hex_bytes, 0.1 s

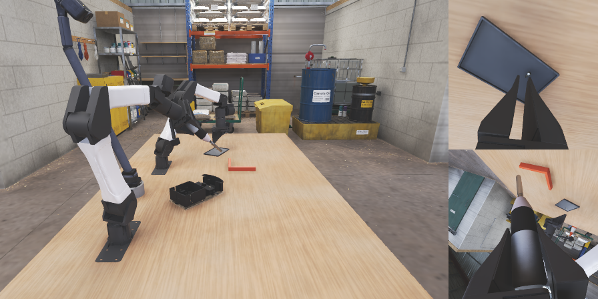R -109 243 1028, 58 50 65, -77 60 22, 36. L -65 438 1581, 3 100 -2, 1 2 100, 12. Camera 498, 0 30 96, 100 1 0

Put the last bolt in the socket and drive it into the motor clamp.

800800800800800800A737D082B8147FB7F0963CD9
